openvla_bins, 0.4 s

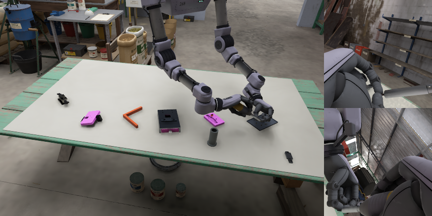R 409 12 1130, 81 58 14, 59 -81 -7, 25, tips 14 21 124, 22 62 125, 5 60 125, -11 55 122, -36 83 110. L 497 71 1173, -38 86 -34, -76 -8 64, 0, tips 16 -41 108, 21 -52 110, 5 -44 67, -12 -41 60, -27 -38 55. Base. Camera 827, 1 -82 -58

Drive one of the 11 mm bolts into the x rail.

128 128 128 128 128 128 28 129 128 128 128 128 128 128 128 128 128 128 128 128 128 128 128 126 128 128 128 128 0 128 128 128 128 128 128 128 128 128 128 128 128 128 128 128 128 128 128
